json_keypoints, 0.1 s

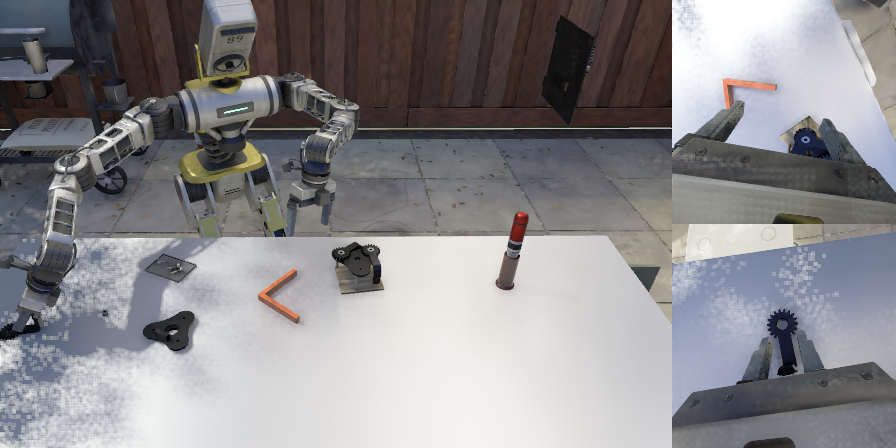R 434 -678 798, -20 -55 -81, -94 34 0, 35. L 562 5 904, 3 -18 -98, -21 96 -18, 105. Base. Camera 1546 -490 1685, -70 41 -58, 50 86 1
{"right": {"points": [458.0, -612.1, 895.3, 459.8, -687.1, 797.6, 407.7, -668.0, 797.8]}, "left": {"points": [558.7, 26.6, 1021.9, 548.7, 64.8, 892.3, 574.9, -55.6, 915.5]}, "base": [0.0, 0.0, 0.000]}

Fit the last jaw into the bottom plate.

{"right": {"points": [457.5, -612.5, 877.6, 459.4, -687.5, 779.9, 407.3, -668.4, 780.0]}}
